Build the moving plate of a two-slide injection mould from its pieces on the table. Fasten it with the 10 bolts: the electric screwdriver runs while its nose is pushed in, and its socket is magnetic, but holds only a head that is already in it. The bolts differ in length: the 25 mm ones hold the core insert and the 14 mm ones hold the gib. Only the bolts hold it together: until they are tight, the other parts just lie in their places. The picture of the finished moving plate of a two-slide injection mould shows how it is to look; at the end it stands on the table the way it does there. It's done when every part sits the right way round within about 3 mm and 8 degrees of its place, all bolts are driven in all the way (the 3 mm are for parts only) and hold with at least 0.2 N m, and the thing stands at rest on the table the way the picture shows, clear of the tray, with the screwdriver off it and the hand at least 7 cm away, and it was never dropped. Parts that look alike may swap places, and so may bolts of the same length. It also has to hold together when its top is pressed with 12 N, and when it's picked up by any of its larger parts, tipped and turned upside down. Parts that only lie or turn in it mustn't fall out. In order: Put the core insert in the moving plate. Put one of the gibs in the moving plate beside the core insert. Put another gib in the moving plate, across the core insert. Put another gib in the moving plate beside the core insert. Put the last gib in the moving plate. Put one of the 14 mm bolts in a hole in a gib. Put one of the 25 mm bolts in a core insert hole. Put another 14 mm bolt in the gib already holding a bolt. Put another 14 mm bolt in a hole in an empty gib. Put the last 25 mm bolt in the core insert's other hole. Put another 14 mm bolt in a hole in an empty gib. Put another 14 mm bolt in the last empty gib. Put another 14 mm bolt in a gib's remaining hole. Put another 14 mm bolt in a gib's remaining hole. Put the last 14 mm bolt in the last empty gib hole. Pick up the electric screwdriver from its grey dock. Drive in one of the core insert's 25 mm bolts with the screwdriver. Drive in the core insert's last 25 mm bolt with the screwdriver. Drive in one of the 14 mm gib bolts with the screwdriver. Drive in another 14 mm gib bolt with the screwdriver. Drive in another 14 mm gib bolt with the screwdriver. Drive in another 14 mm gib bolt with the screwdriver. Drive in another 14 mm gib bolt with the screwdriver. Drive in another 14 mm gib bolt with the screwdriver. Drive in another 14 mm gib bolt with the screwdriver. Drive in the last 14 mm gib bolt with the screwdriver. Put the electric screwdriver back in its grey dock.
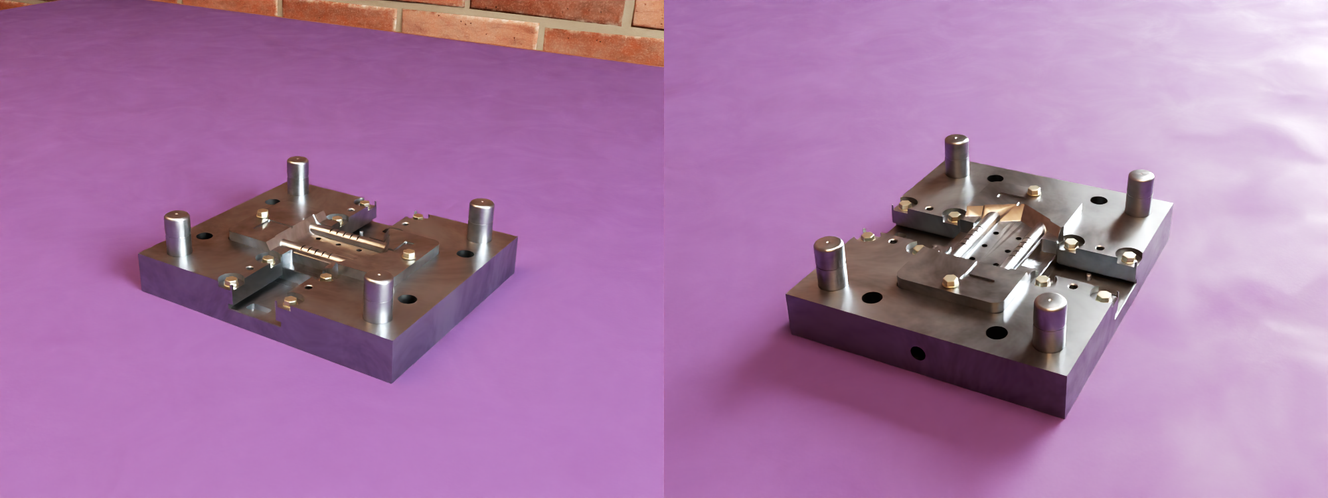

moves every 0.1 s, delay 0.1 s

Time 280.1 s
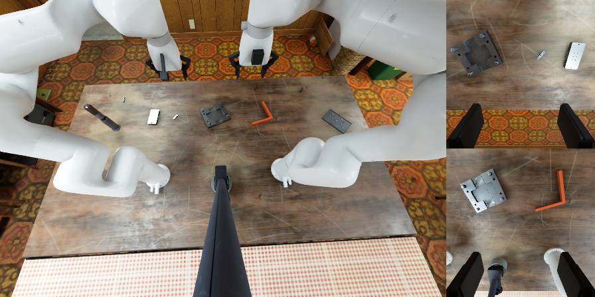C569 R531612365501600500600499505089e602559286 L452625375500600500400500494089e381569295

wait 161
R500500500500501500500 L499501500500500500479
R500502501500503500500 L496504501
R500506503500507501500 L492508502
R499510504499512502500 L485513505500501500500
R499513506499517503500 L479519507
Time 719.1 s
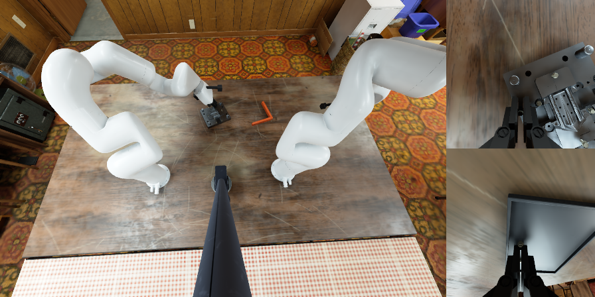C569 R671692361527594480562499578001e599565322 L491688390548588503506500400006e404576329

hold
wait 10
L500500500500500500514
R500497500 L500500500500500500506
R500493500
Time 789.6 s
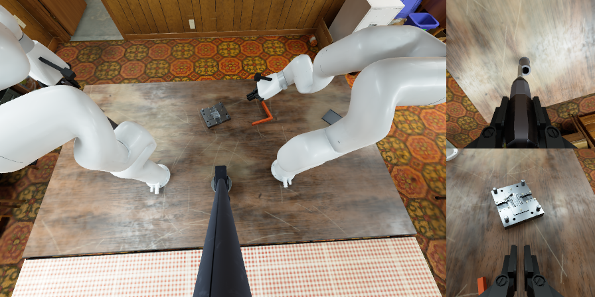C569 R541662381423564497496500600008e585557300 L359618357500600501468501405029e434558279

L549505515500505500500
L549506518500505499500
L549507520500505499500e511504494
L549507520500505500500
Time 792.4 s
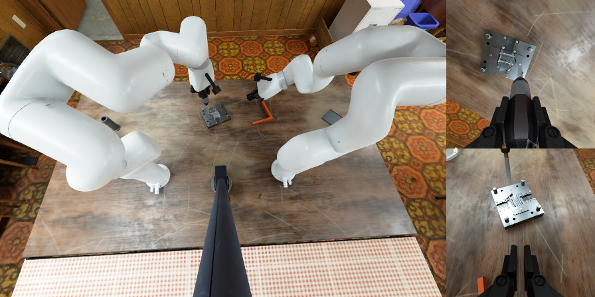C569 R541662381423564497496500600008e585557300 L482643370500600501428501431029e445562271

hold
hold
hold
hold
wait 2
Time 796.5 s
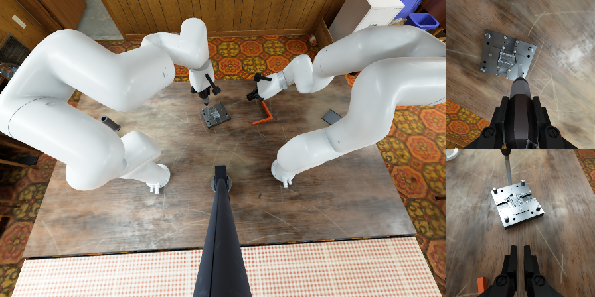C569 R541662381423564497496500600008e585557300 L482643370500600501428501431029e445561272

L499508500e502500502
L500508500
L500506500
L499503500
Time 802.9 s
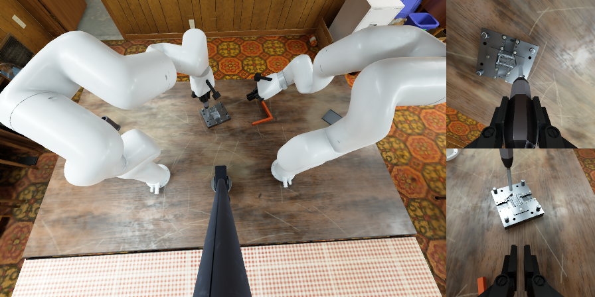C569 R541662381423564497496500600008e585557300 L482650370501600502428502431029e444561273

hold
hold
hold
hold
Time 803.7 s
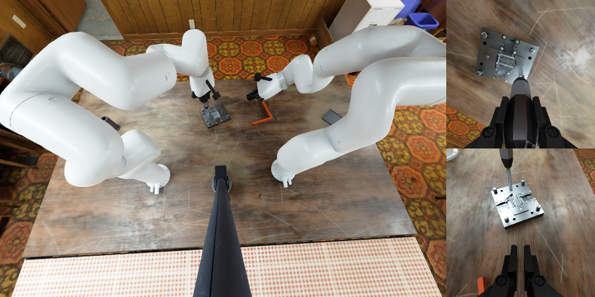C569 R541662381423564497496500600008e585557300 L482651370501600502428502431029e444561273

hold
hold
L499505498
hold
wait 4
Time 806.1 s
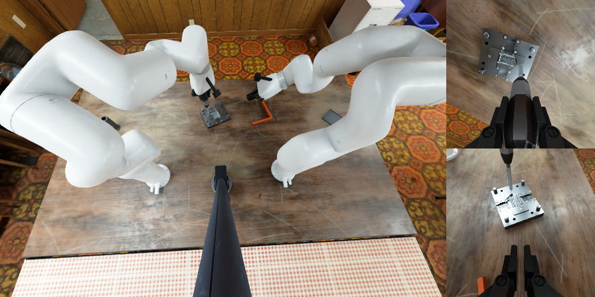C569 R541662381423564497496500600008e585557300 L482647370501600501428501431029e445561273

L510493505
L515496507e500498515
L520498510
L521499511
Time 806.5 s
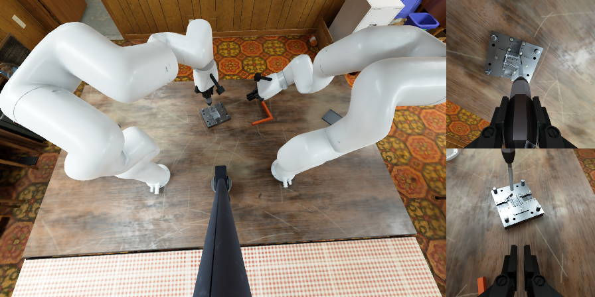C569 R541662381423564497496500600008e585557300 L488645374500600500427500431029e444561279

L522498510e508503516
L525498510
L523500510
L520501510
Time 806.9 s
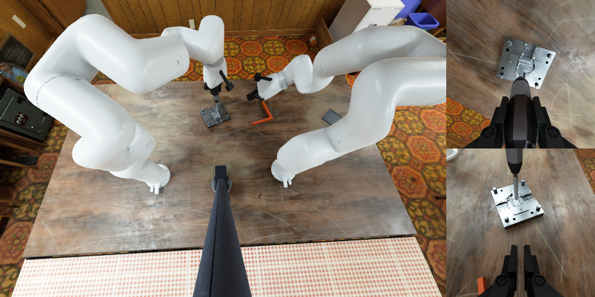C569 R541662381423564497496500600008e585557300 L497645377500600500428500431029e448562283

L514501507
L508501504
L503501502
L501501501
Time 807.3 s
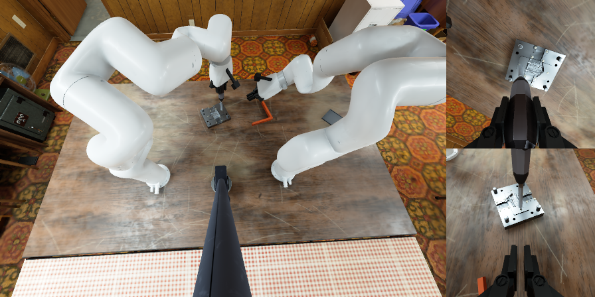C569 R541662381423564497496500600008e585557300 L502646380501600501428501431029e455565286

hold
L500500500
L501499500
hold
hold
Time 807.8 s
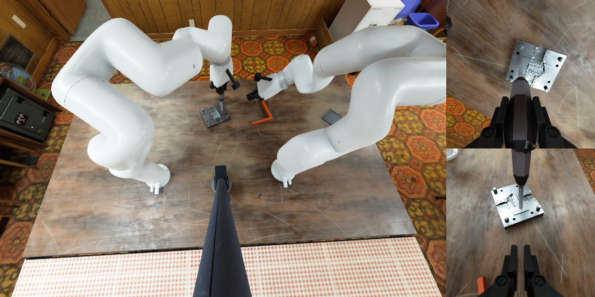C569 R541662381423564497496500600008e585557300 L502646380501600501428501431029e455565286

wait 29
L500500500
L501501500501500501500
L501502500
L501502499501500501500
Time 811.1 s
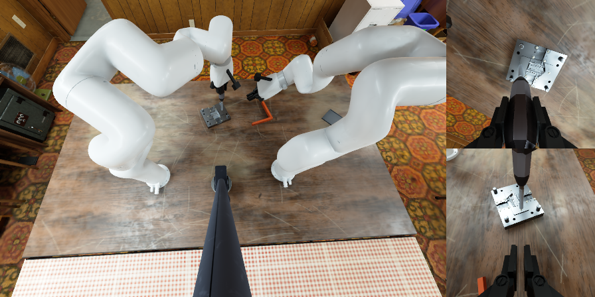C569 R541662381423564497496500600008e585557300 L503647380500600502427501431029e456566285

L499502500
L500503499
L499504499
L499505499
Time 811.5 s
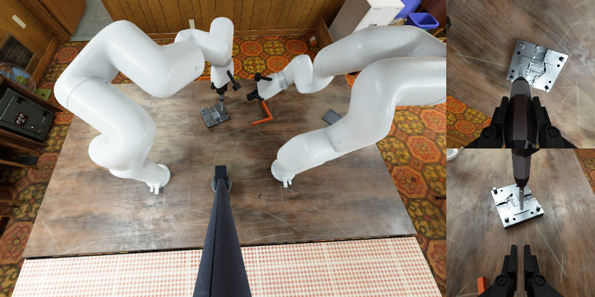C569 R541662381423564497496500600008e585557300 L503647380499600502428501431029e456566285

L499506499
L499506499
L499507499
L499507498
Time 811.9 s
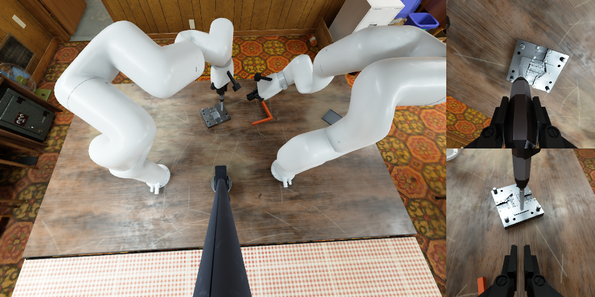C569 R541662381423564497496500600008e585557300 L503648380500600502428502431029e456566285

L498507499
L498507500
hold
L499506498
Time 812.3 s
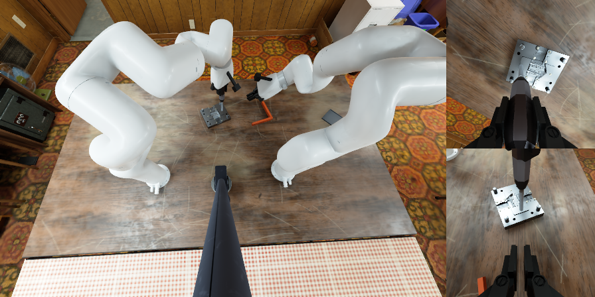C569 R541662381423564497496500600008e585557300 L503649380500600502428501431029e456566285

hold
L499506498
L499506499
hold
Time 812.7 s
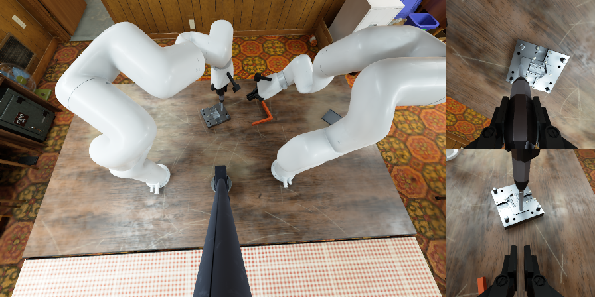C569 R541662381423564497496500600008e585557300 L503649380500600502428501431029e456566285

L499506499
hold
hold
hold
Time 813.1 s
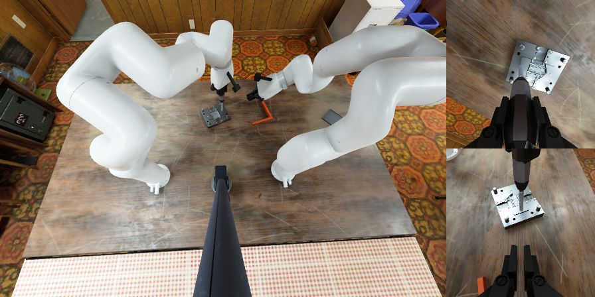C569 R541662381423564497496500600008e585557300 L503649380500600502428501431029e456566285

hold
hold
L499506498
hold
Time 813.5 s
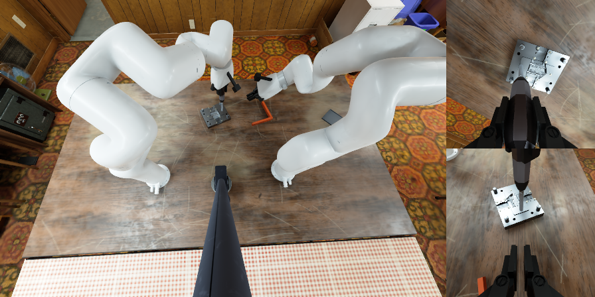C569 R541662381423564497496500600008e585557300 L503649380500600502428501431029e456566285

hold
hold
hold
L499506498
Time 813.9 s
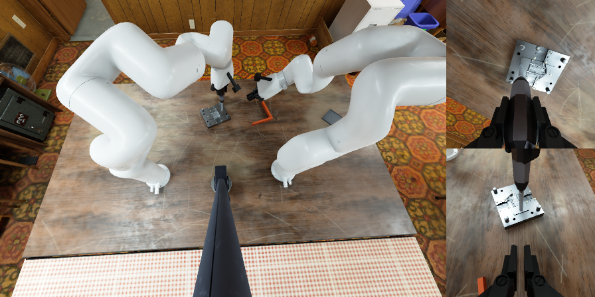C569 R541662381423564497496500600008e585557300 L503649380500600502428501431029e456566285

hold
L498506498
hold
hold
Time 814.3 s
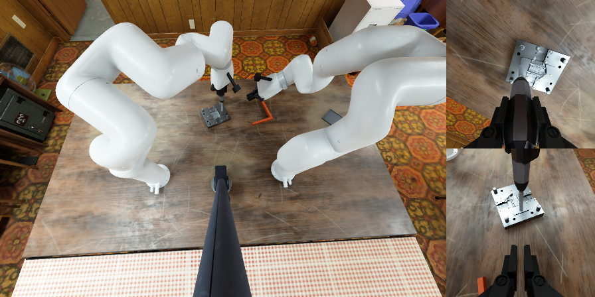C569 R541662381423564497496500600008e585557300 L503650380500600503428502431029e456566285

L499506499
hold
hold
L500506498
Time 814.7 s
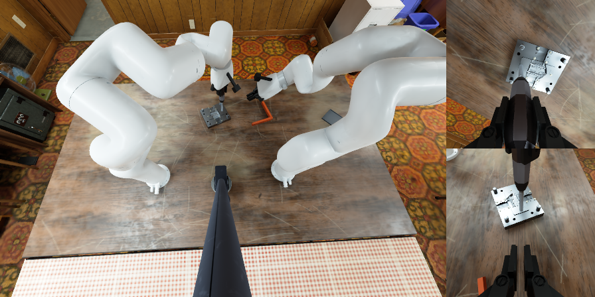C569 R541662381423564497496500600008e585557300 L503650380500600502428502431029e456566285

hold
hold
hold
L499506499
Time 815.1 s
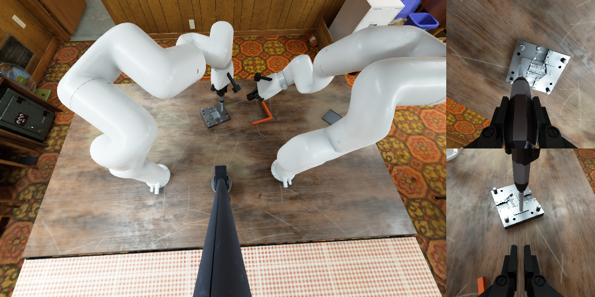C569 R541662381423564497496500600008e585557300 L503650380500600502428501431029e456566285

hold
hold
hold
L499506498
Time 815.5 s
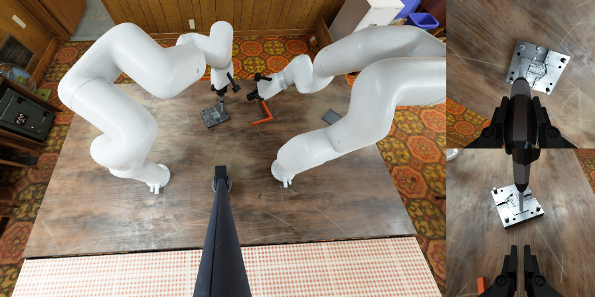C569 R541662381423564497496500600008e585557300 L503650380500600502428501431029e457566285

hold
hold
hold
hold
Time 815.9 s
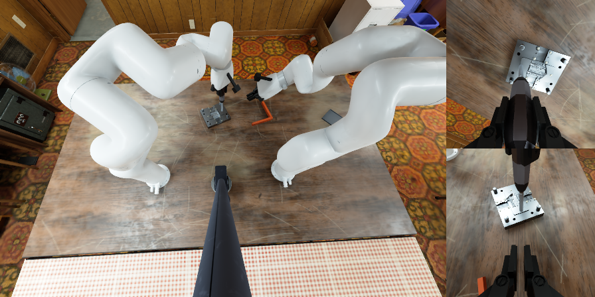C569 R541662381423564497496500600008e585557300 L503650380500600502428501431029e456566285

hold
hold
hold
hold
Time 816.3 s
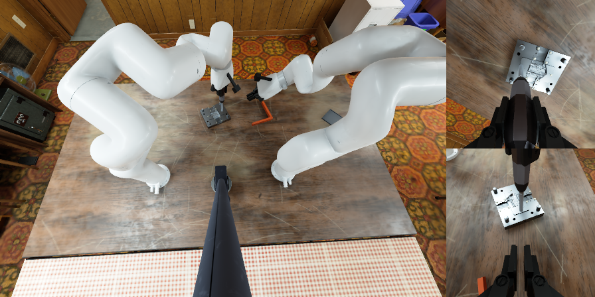C569 R541662381423564497496500600008e585557300 L503650380500600502428501431029e456566285

L499506499
hold
L499506498
L499506498
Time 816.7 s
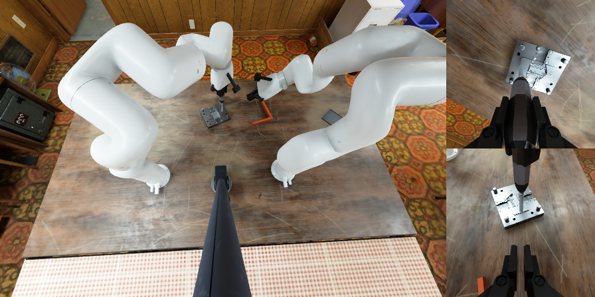C569 R541662381423564497496500600008e585557300 L503651380500600502428501431029e457566285

hold
hold
hold
hold
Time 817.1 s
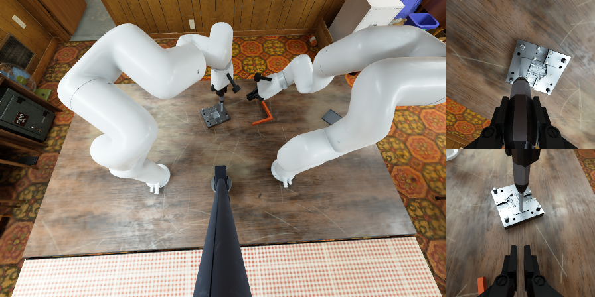C569 R541662381423564497496500600008e585557300 L503651380500600502428502431029e457566285

hold
hold
hold
hold
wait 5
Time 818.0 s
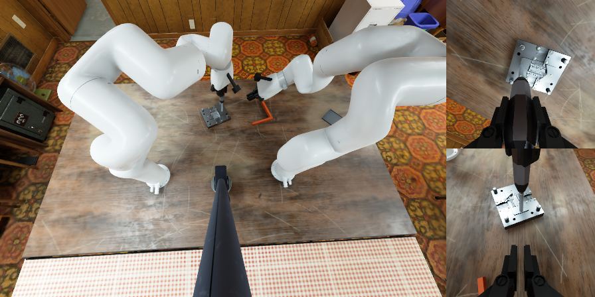C569 R541662381423564497496500600008e585557300 L503651380500600502428502431029e457566285

hold
hold
hold
hold
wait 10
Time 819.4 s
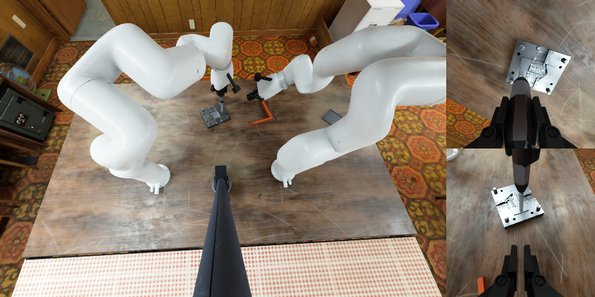C569 R541662381423564497496500600008e585557300 L503651380500600502428502431029e457566285

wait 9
L499505499
L499503499
L500501499
L500499500
L500497500
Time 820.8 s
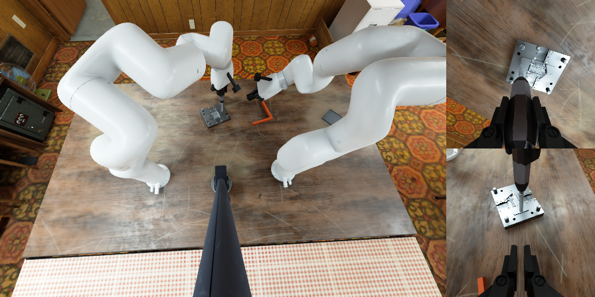C569 R541662381423564497496500600008e585557300 L503650380499600502428501431029e457566285

L499496498
L498494494
L497493489
L495495484
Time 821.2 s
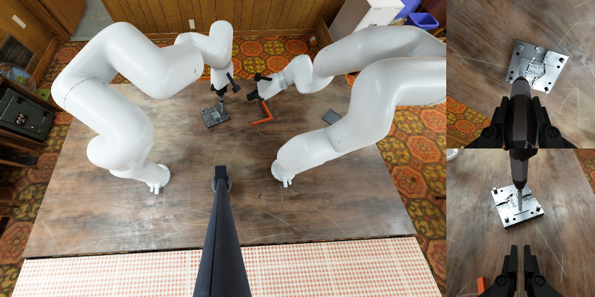C569 R541662381423564497496500600008e585557300 L502648378499600503428501431029e454565284

L495498480
L496500483
L497501488
L498502493
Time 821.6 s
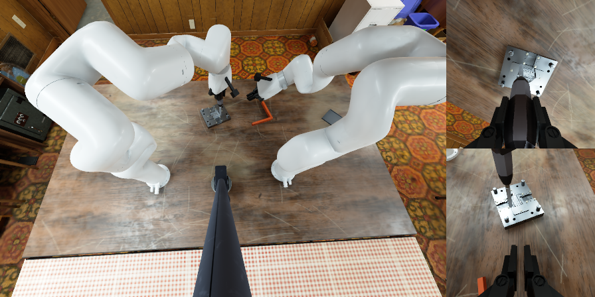C569 R541662381423564497496500600008e585557300 L500648371499600502428501431029e447562280

hold
L500501499
hold
hold
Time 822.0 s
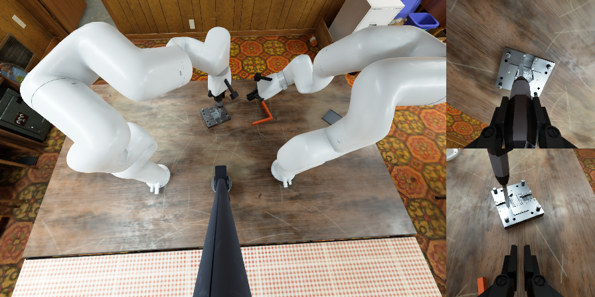C569 R541662381423564497496500600008e585557300 L500649370499600502428501431029e447562280

L500499500
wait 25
L500499501
L499500501
L499501502
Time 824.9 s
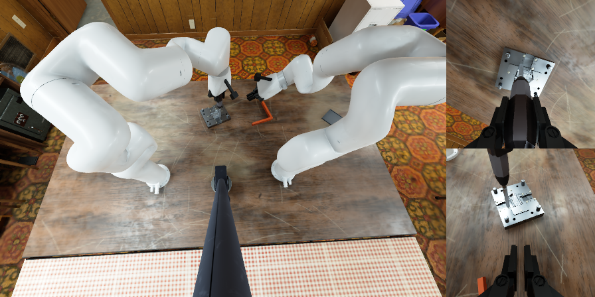C569 R541662381423564497496500600008e585557300 L500649370499600502428501431029e447562280

L500502501
L500502501
L500502500
L499503499
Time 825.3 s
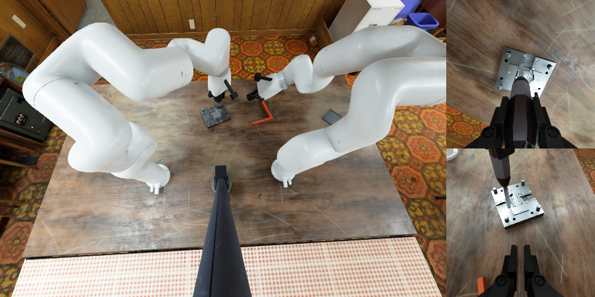C569 R541662381423564497496500600008e585557300 L500650371499600502428501431029e447562281

L499504498
L499505498
L498506499
L498506499
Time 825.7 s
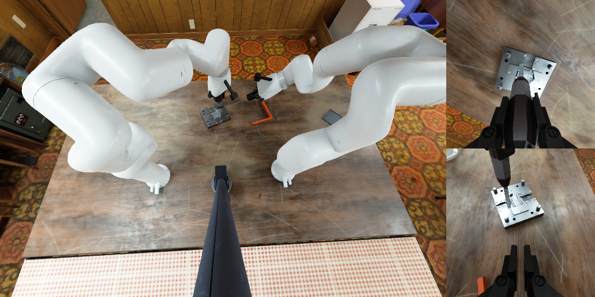C569 R541662381423564497496500600008e585557300 L500650371500600503428502431029e447562281

L498506498
L497506498
L497507498
hold
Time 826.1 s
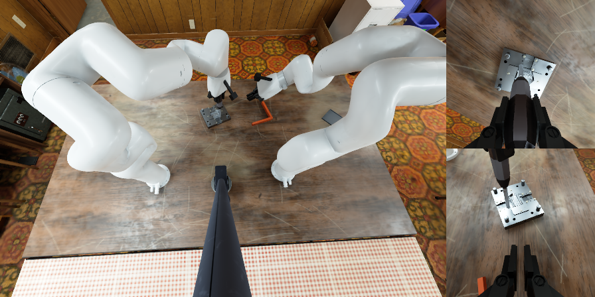C569 R541662381423564497496500600008e585557300 L499651371500600501428501431029e447562281

L499506498
L498505499
L498506499
hold
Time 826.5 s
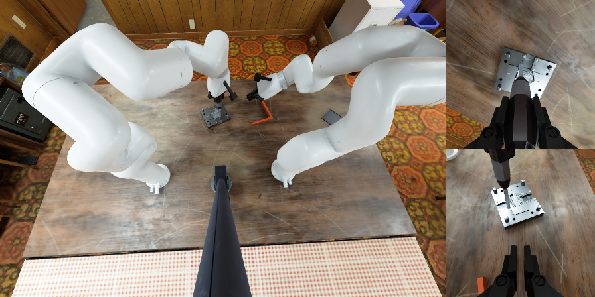C569 R541662381423564497496500600008e585557300 L500651371500600502428501431029e447562281

hold
hold
L499506499
hold
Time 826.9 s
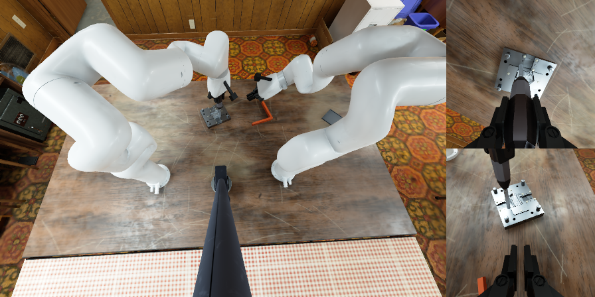C569 R541662381423564497496500600008e585557300 L500652371500600502428501431029e447562281

hold
hold
hold
L499506499
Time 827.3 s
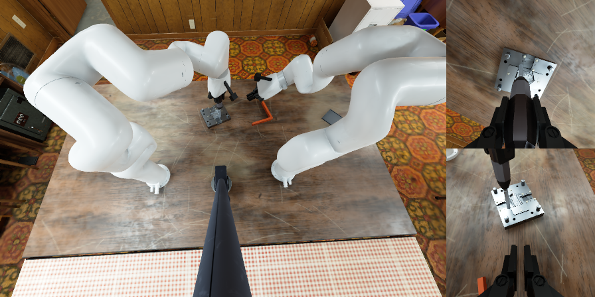C569 R541662381423564497496500600008e585557300 L500652371500600502428501431029e447562281

hold
hold
hold
hold
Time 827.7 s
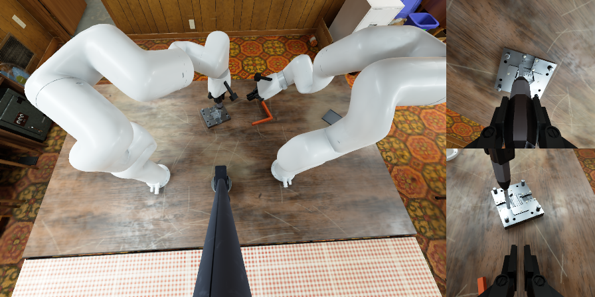C569 R541662381423564497496500600008e585557300 L500652371500600502428501431029e448562281

hold
hold
hold
L499506499
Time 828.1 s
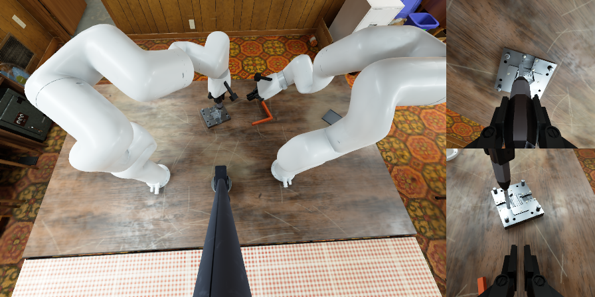C569 R541662381423564497496500600008e585557300 L500652371500600502428501431029e448562281

hold
hold
hold
hold
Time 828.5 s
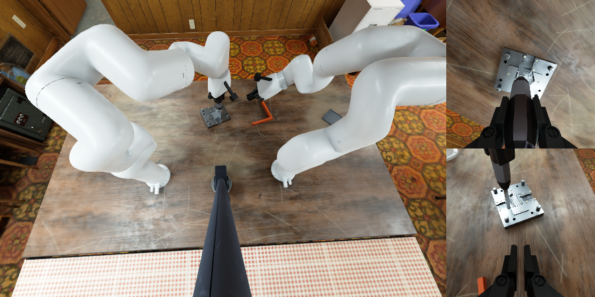C569 R541662381423564497496500600008e585557300 L500652371500600502428501431029e448562281

L498506498
hold
hold
hold
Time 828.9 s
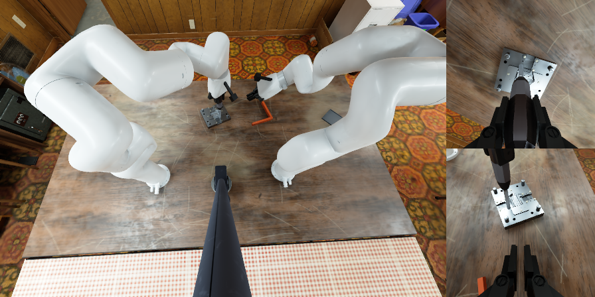C569 R541662381423564497496500600008e585557300 L500652370500600502428501431029e448562281

hold
hold
hold
L499506499
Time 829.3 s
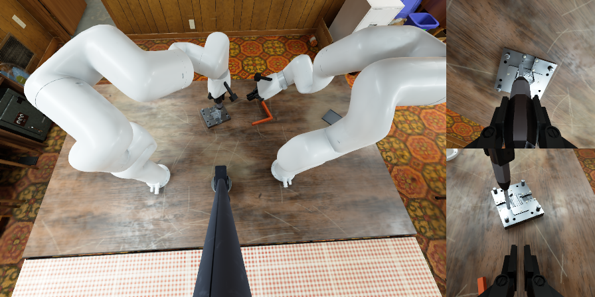C569 R541662381423564497496500600008e585557300 L500652370500600502428501431029e448562281

hold
hold
L498506498
hold
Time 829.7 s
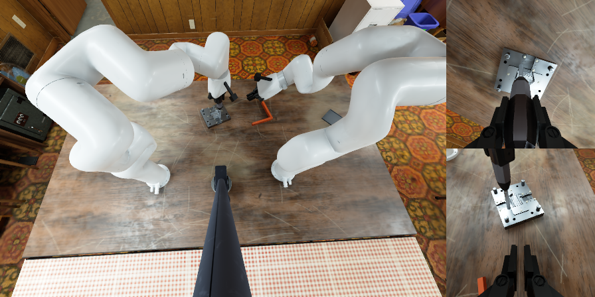C569 R541662381423564497496500600008e585557300 L500653370500600502428501431029e448562281

hold
hold
hold
hold
